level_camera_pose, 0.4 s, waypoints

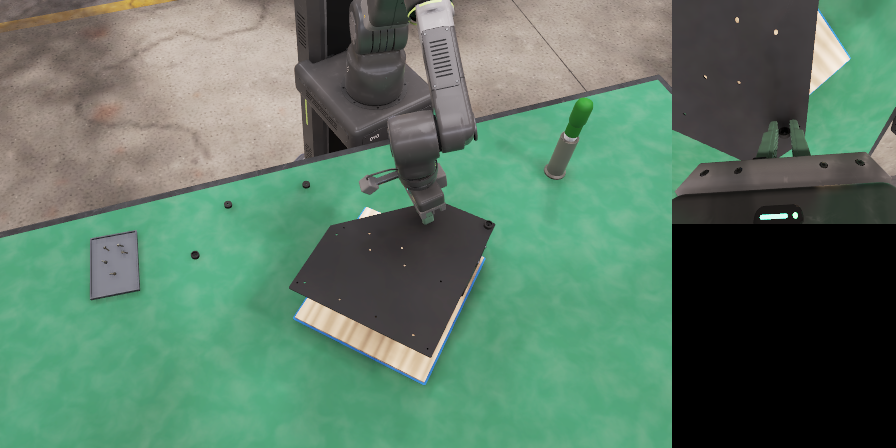R 164 911 676, 21 97 8, -33 0 94, 16. Camera 1057, 0 81 58, 100 0 0
R541728419521597508467500594016

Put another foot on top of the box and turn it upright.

R541725420492600498467500594011
